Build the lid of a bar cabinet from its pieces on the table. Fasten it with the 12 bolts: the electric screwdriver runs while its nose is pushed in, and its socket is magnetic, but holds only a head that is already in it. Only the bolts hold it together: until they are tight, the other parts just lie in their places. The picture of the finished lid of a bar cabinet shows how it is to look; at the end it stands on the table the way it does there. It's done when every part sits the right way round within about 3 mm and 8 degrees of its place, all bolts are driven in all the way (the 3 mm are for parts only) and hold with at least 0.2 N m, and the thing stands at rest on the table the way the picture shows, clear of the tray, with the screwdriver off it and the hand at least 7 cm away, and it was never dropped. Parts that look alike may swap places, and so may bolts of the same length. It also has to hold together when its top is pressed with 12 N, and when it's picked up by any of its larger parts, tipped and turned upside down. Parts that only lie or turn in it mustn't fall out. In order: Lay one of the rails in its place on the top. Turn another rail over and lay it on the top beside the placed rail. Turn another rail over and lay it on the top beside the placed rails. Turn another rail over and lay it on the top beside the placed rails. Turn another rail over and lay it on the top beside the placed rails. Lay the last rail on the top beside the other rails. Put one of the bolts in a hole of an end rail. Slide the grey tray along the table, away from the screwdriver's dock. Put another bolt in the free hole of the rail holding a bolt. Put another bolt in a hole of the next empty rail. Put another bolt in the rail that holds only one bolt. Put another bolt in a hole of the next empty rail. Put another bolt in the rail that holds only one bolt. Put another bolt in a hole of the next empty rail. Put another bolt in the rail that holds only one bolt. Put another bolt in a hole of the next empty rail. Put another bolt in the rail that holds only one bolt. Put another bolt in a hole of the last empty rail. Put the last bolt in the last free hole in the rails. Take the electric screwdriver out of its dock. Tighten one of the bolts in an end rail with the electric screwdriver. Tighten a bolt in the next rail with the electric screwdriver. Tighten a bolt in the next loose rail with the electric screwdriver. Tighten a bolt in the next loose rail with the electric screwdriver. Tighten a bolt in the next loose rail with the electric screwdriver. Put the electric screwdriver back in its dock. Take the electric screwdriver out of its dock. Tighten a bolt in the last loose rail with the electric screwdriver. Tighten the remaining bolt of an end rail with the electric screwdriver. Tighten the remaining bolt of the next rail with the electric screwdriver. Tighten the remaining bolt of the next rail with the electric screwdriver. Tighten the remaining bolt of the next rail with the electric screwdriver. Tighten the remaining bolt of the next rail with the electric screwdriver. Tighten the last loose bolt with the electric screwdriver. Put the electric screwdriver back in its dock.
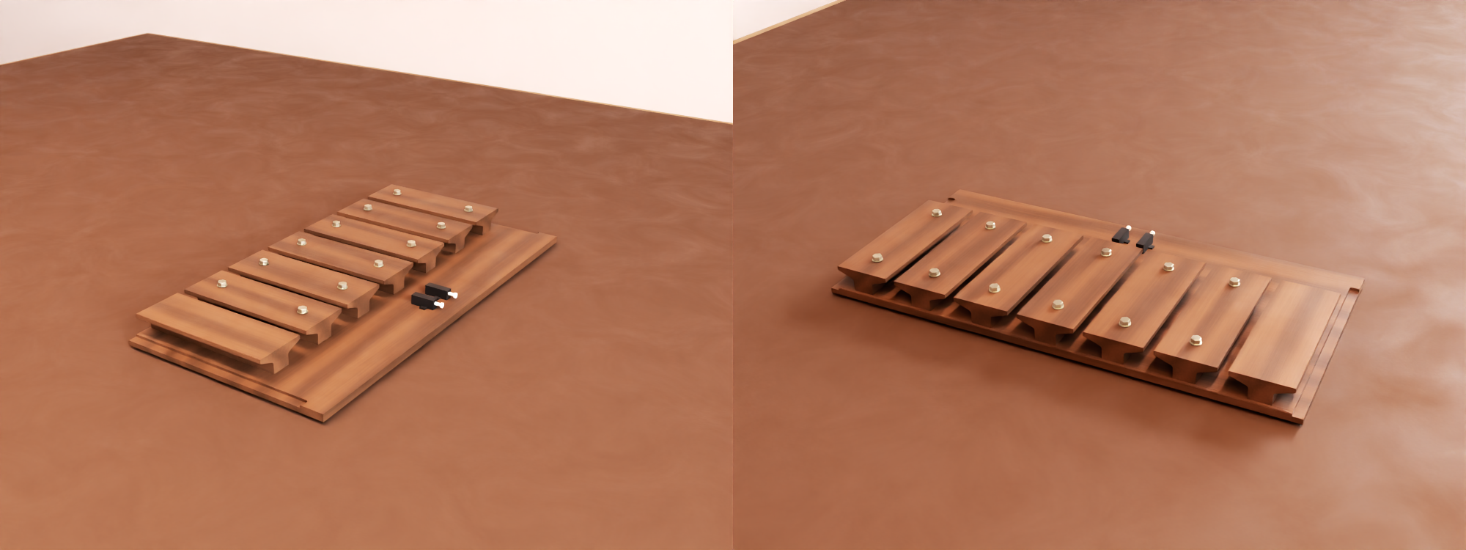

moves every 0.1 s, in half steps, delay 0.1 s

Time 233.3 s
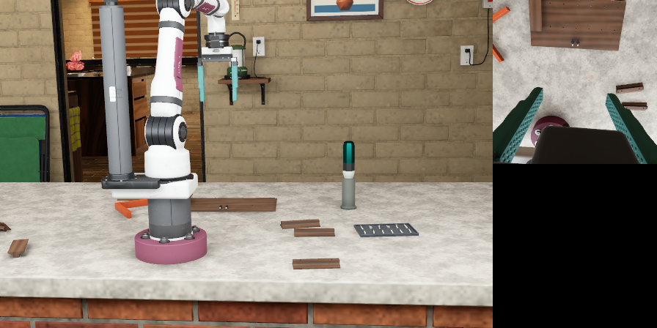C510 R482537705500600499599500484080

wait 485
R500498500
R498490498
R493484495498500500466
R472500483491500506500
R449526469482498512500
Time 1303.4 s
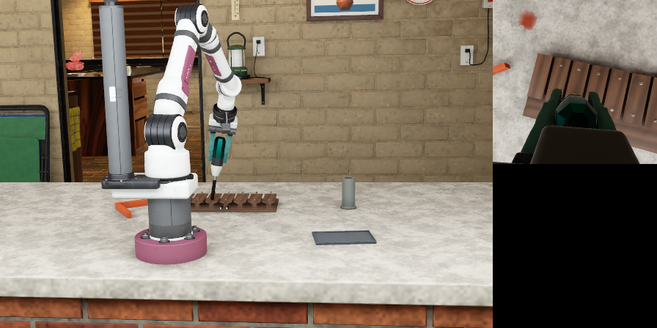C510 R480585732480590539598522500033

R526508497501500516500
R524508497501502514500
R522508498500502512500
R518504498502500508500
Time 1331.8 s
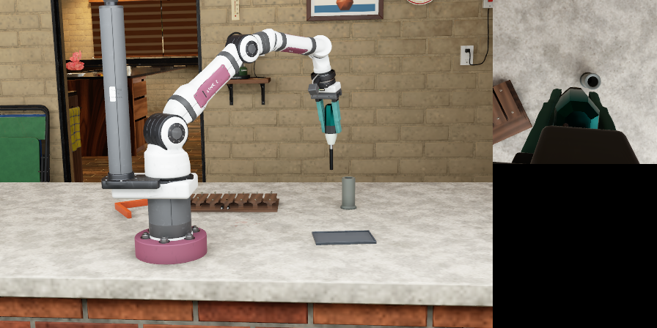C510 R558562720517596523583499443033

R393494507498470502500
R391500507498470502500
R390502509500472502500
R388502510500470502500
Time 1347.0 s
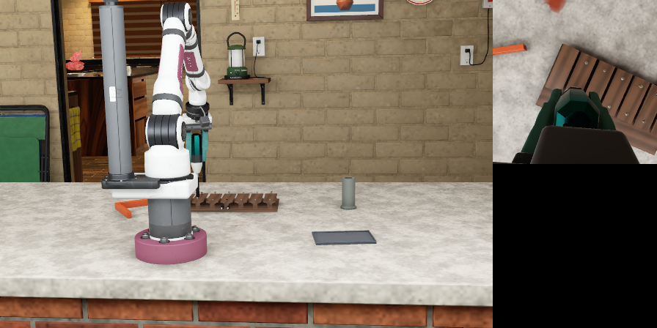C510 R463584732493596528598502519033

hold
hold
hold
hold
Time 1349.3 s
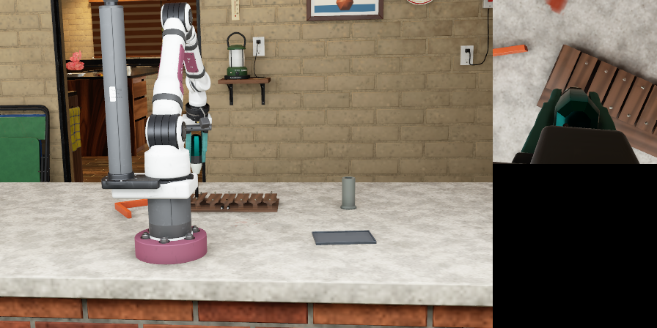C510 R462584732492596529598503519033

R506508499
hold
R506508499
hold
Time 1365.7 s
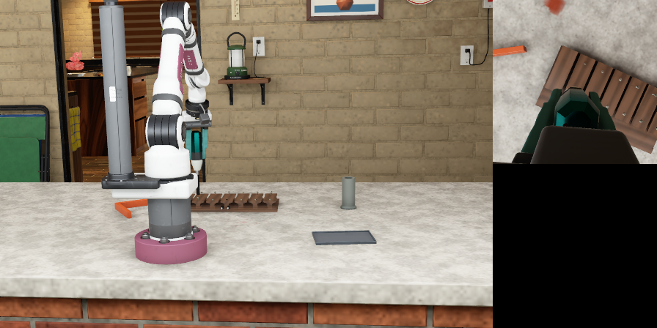C510 R463582732494596528598501519033

R500504498
R500504500
R500502500
hold
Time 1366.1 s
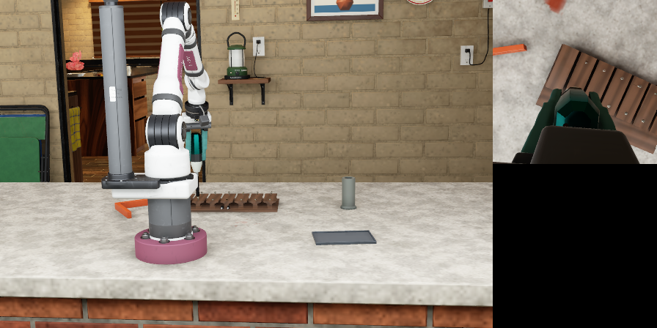C510 R463583732494596528598501519033

R500500498
hold
R500502500
hold
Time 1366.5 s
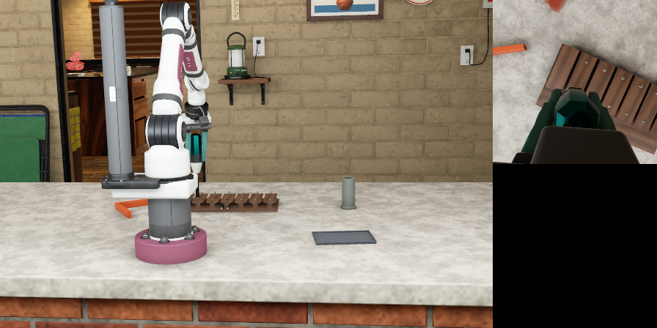C510 R463584731494596528598501519033

hold
hold
hold
hold
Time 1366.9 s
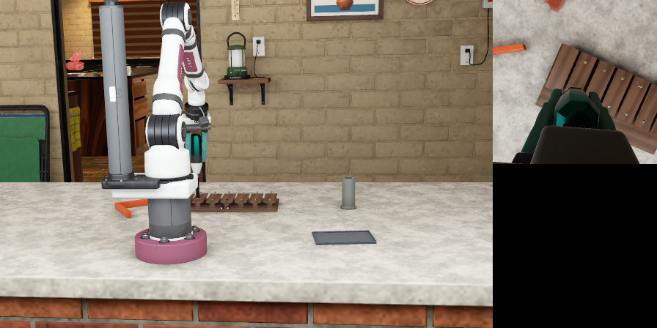C510 R463584732494596528598500519033

hold
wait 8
R502500500
hold
R502502500
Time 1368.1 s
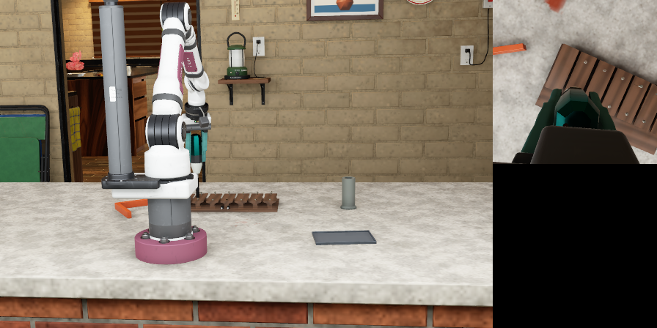C510 R463584732494596528598501519033

R502504500
R502506500
R500508500
R500508500
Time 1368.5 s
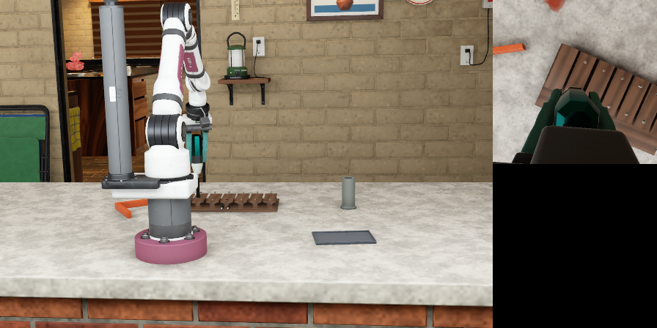C510 R463584732493596529598501519033

R500508500
hold
R500508500
hold
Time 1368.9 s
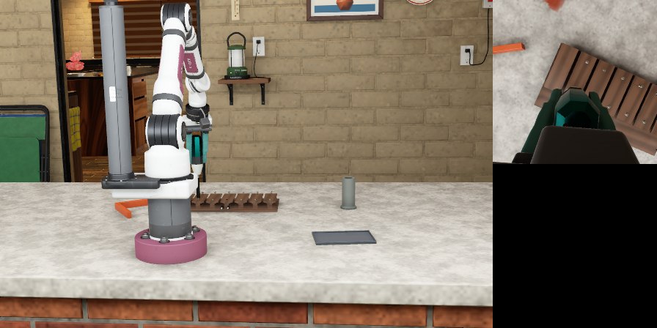C510 R463585732494596528598501519033

R500508498
hold
hold
hold
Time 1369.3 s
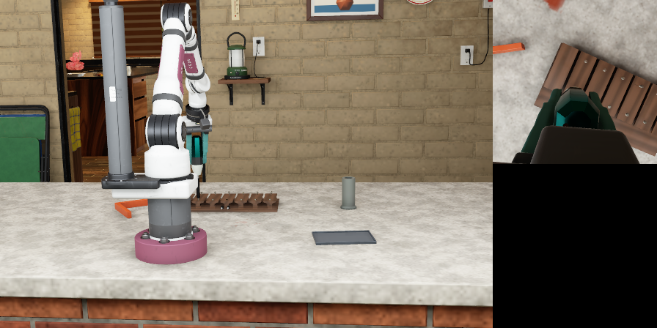C510 R463585731494596529598501519033

hold
hold
R502508500
hold
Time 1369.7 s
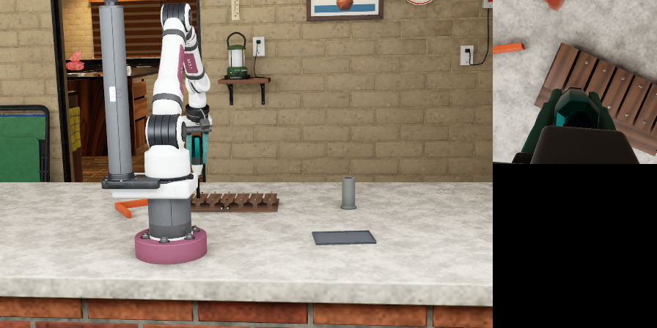C510 R463585731494596529598501519033

hold
hold
hold
hold
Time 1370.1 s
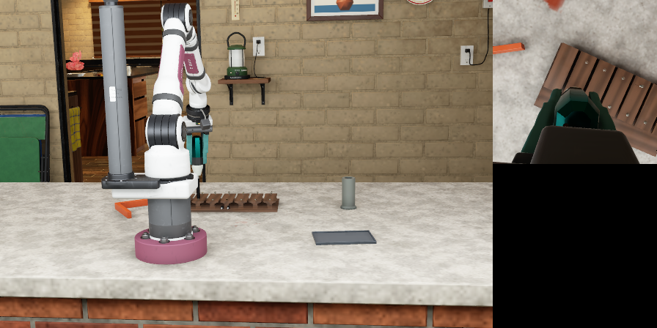C510 R463585731493596529598501519033

hold
hold
hold
hold
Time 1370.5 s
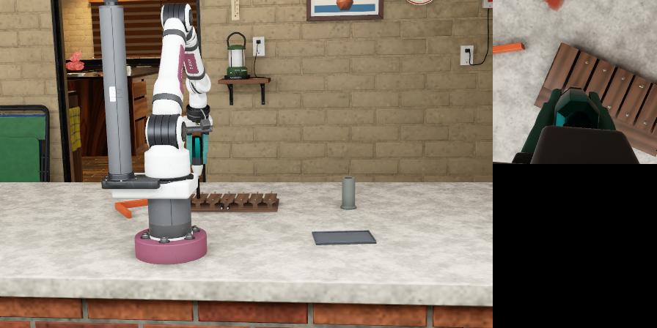C510 R463585731493596529598501519033

hold
hold
hold
hold
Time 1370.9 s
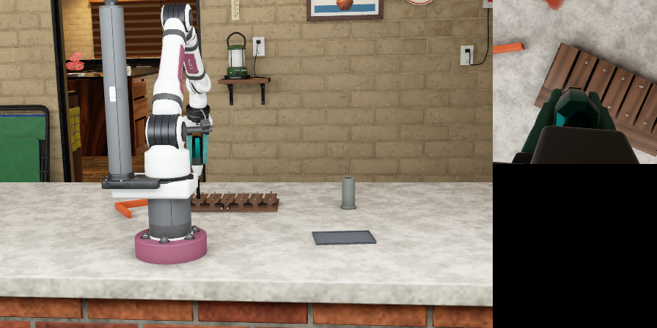C510 R463585731493596529598501519033

hold
hold
hold
hold
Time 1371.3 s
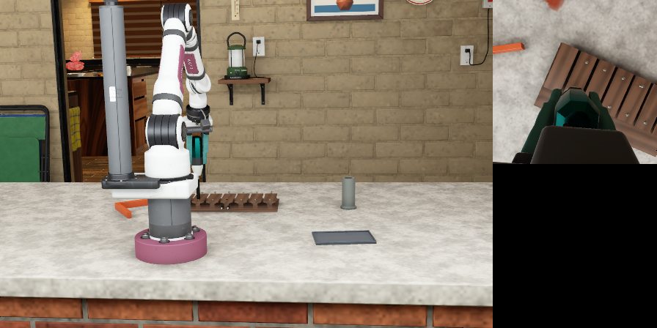C510 R463586731493596529598501519033

R500506498
hold
R500508498
R502508500
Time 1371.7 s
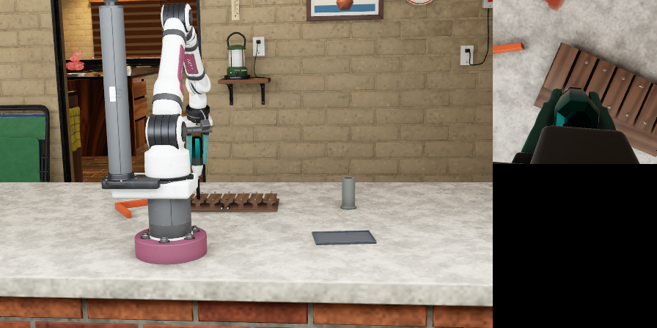C510 R463586731494595529598501519033

R504508499498500502500
hold
R502508500
R502508500500500502500
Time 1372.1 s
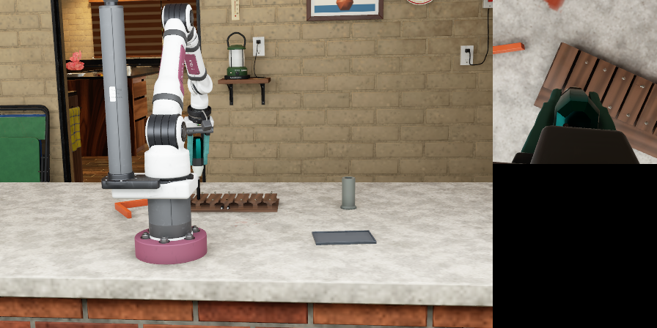C510 R464586731492595529598502519033

R504508501
R504508501498500502500
R504510501
R502510500500500502500
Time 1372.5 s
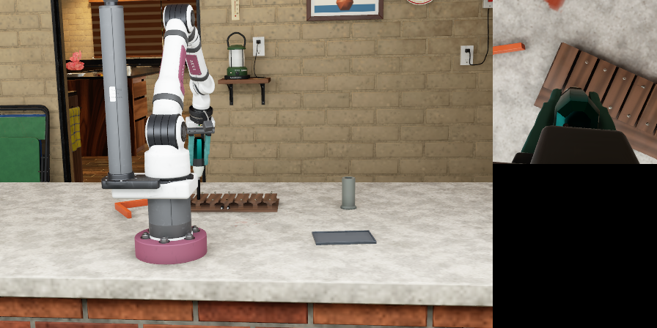C510 R464587732490595528598505519033

R502510500
R504510501500500502500
hold
R502510500
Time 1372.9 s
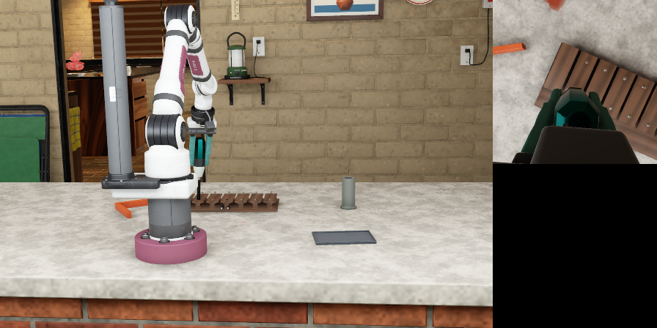C510 R465587732487595528598507519033

R500512500
hold
R500512500
hold
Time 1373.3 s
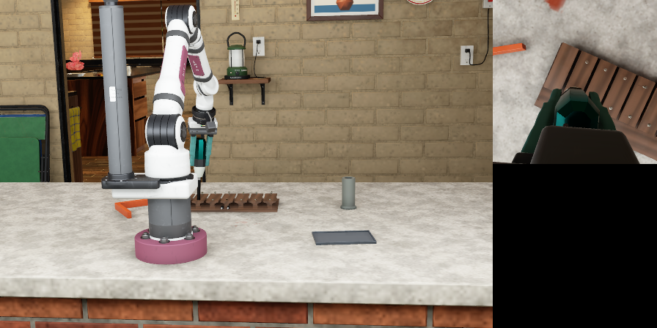C510 R465587732487595528598507520033

R502514500
hold
hold
R500514500
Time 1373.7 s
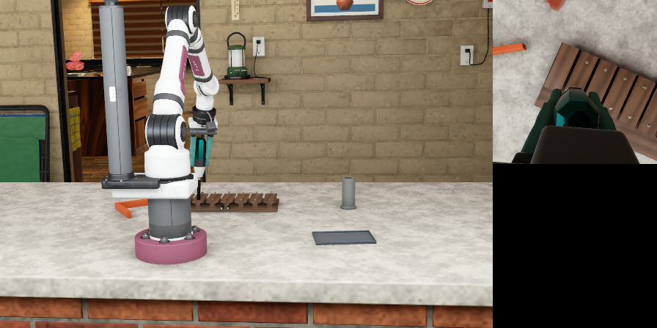C510 R465587731487595529598508519033

hold
hold
hold
hold
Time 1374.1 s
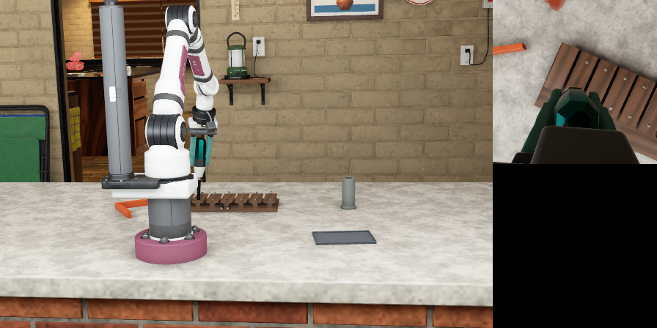C510 R465587731487595529598507519033

hold
hold
hold
hold
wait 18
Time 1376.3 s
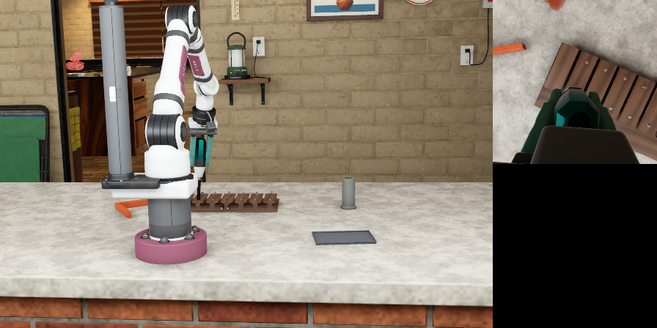C510 R465587731487595529598507519033

hold
hold
hold
hold
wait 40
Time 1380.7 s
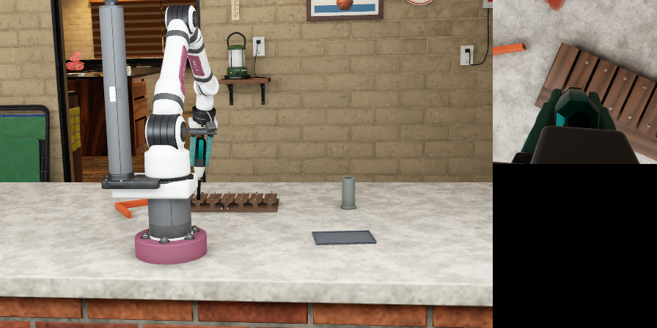C510 R465587731487595529598507519033

hold
hold
hold
hold
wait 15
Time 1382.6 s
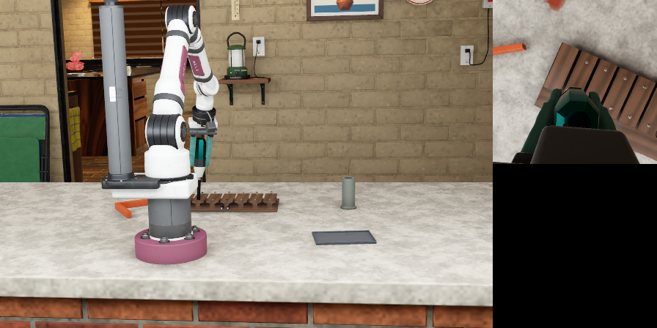C510 R465587731487595529598507519033

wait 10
R500512500
R500506500
R500500500
R504496499500500500500
R506496499498500502500
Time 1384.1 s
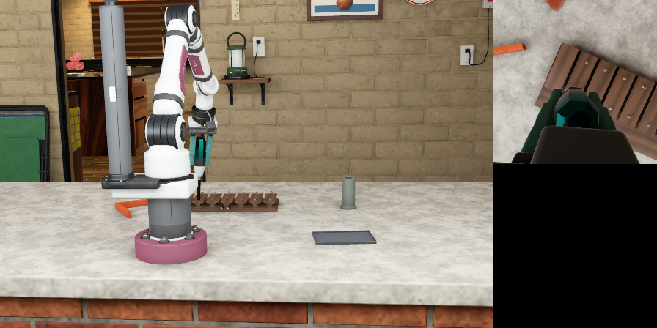C510 R465586731487595529598508519033

R512498498499500506500
R516500497500502510500
R520500496500502512500
R522502496501500514500
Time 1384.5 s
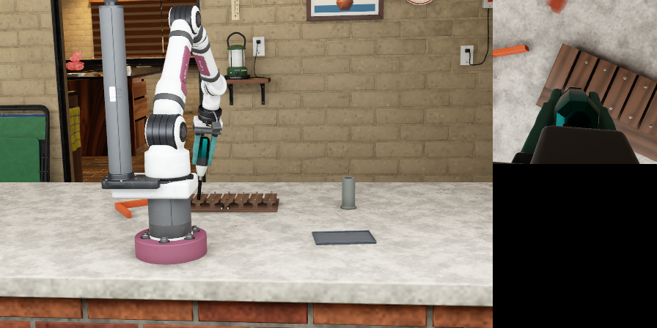C510 R468586731479593529597516519033

R522502498503500516500
R522504498501500516500
R522504498501502514500
R520506498501502514500
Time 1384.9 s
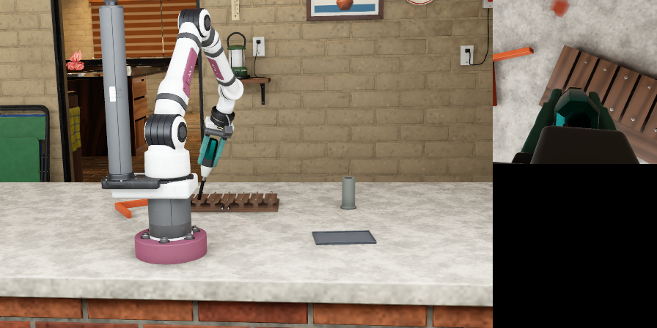C510 R472587731466589531594529519033

R518506498501500514500
R514504499500500510500
R508500500501500506500
R504490501
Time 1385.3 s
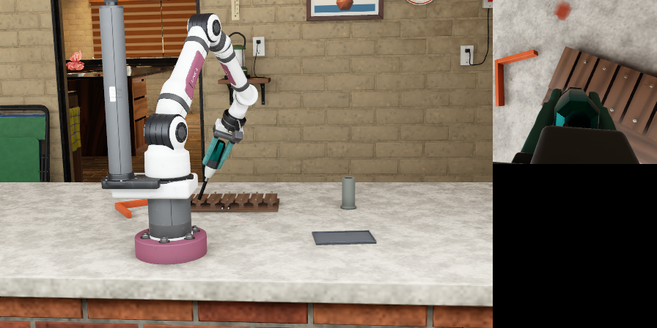C510 R474588730457585532590538520033

R501476506
R494466511499500494500
R486464521499500486500
R478468531500500480500
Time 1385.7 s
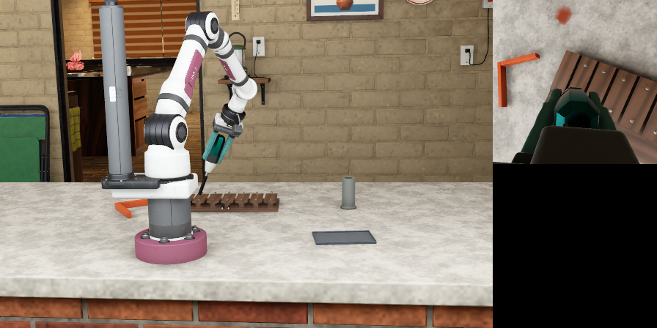C510 R473582733462587531592533519033

R471476538499498476500
R465484541499498474500
R465490541499498474500
R469496539499500476500
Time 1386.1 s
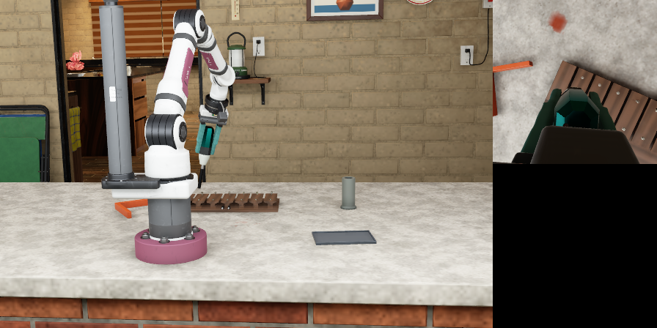C510 R467579741479594529597515520033

R474500536500500480500
R479502529501500484500
R487506519502498487500
R492510512
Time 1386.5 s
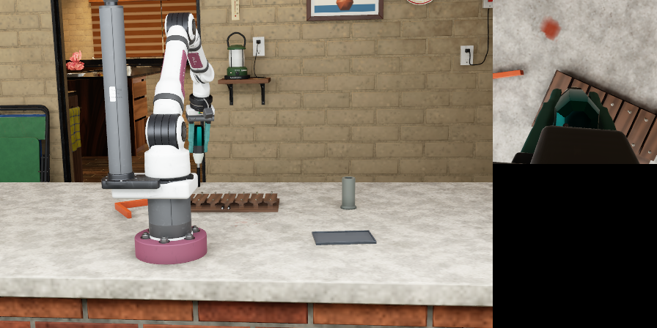C510 R463580747492596528598502520033

R497506505500500498500
hold
R500498500
hold
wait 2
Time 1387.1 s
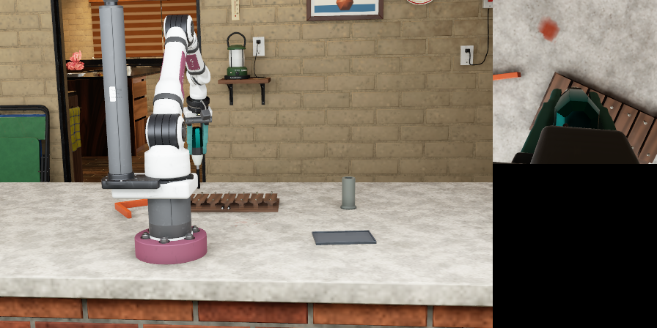C510 R462581748493596528598501520033

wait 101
R502498500
R506500499
R510500498
R510502498
R508502500
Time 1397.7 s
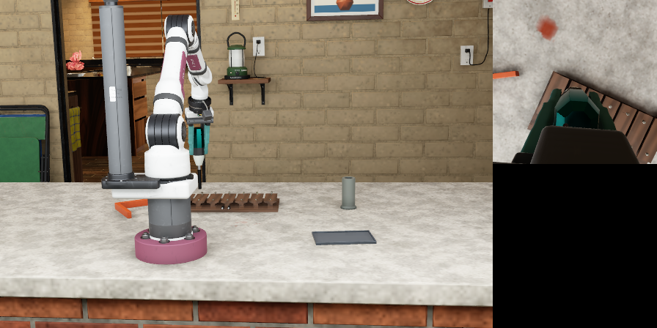C510 R464581748493596528598501521033

R506504501
R504506499
R502506500
R500504500
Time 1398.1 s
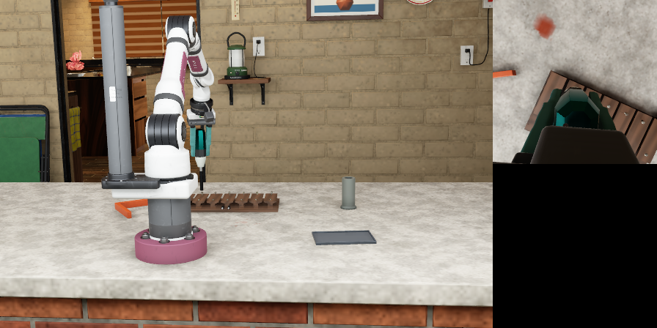C510 R465583748493596528598501521033

R500502500
R500502500
R500502500
R500502500
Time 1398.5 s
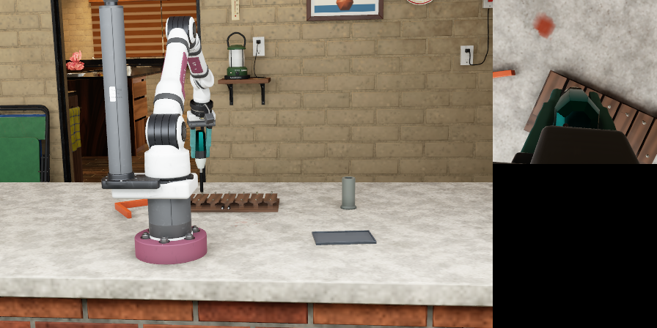C510 R465584748493596528598501520033

R500502500
hold
R498500498
hold
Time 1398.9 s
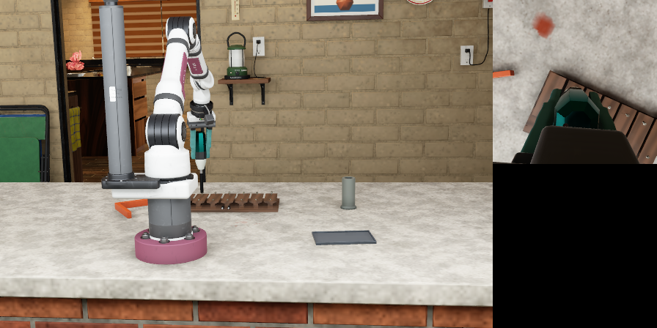C510 R465584748493596529598501520033

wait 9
R500500500
R500498502
R500500502
R500500502
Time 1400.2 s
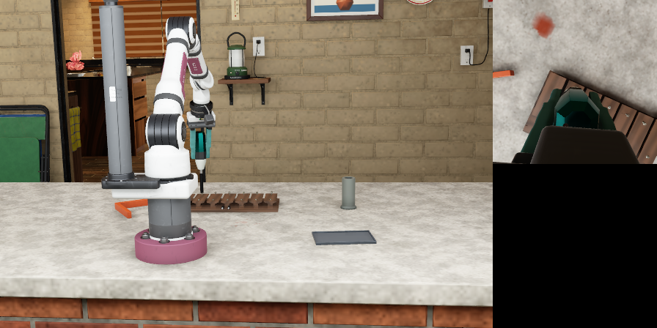C510 R465584748493596528598501520033

R502502500
R502504500
hold
R500506500
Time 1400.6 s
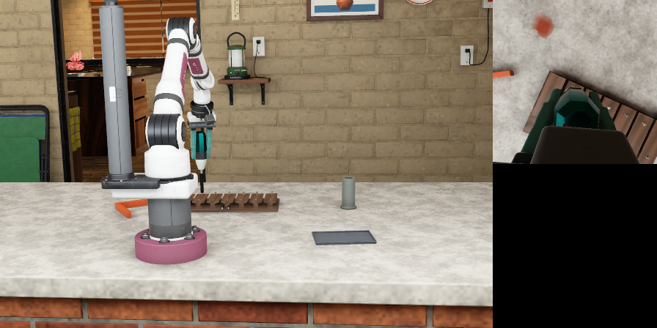C510 R465584748493596528598501520033

hold
R500506500
R500508500
hold
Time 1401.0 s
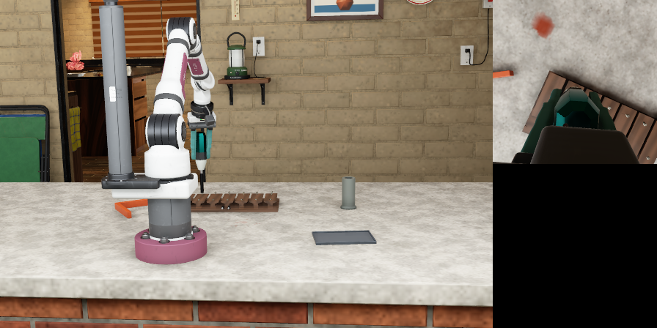C510 R465585748493596528598501520033

R500508500
hold
R500508500
R500508500
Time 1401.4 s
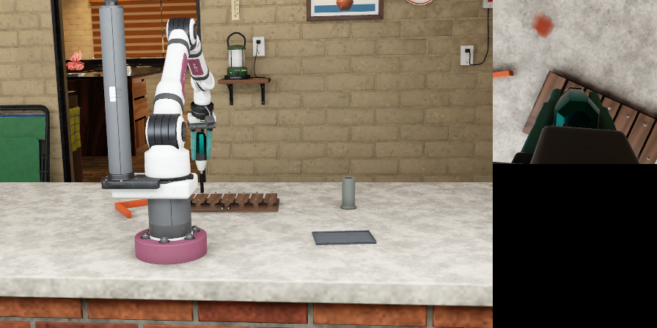C510 R465585748493596528598501520033

R500508500
hold
R500508500
hold
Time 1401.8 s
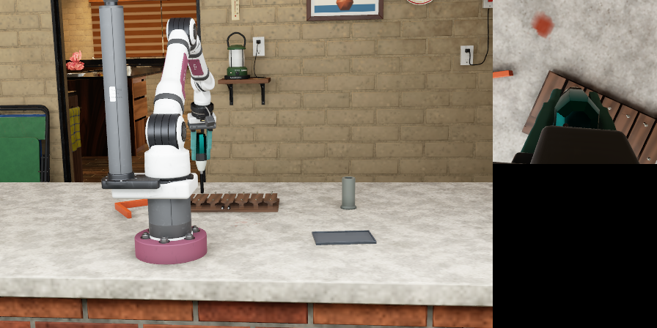C510 R465585748493596528598501520033

hold
hold
hold
hold
